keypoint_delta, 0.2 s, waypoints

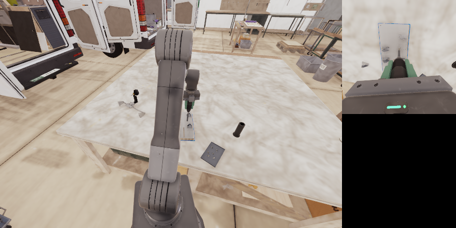R 121 564 675, 0 100 1, 100 0 7, 32. Base. Camera 736, 0 68 73, 100 0 0

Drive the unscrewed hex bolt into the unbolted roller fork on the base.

R500501508532500502467499497 B500500500
